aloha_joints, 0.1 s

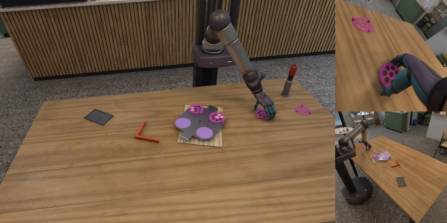R joints 12 59 38 116 23 -23 -60, 470 213 17, -2 4 -100, 80 60 1, 92, tips 15 -6 124, 21 100 125, 4 101 125, -12 101 122, -28 100 104. Torso joints 683. Base. Camera 1454 -401 877, -78 5 -62, 10 99 -4
[0.216, 1.036, 0.659, 2.027, 0.399, -0.400, -1.042, 0.95, 0.015, -0.006, 0.124, 0.021, 0.100, 0.125, 0.004, 0.101, 0.125, -0.012, 0.101, 0.122, -0.028, 0.100, 0.104, 0.683, 0.000, 0.000, 0.000]

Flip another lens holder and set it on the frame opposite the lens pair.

[0.217, 1.036, 0.659, 2.028, 0.398, -0.400, -1.042, 0.82, 0.015, 0.000, 0.124, 0.021, 0.094, 0.125, 0.004, 0.095, 0.125, -0.012, 0.091, 0.122, -0.027, 0.094, 0.107, 0.683, 0.000, 0.000, 0.000]
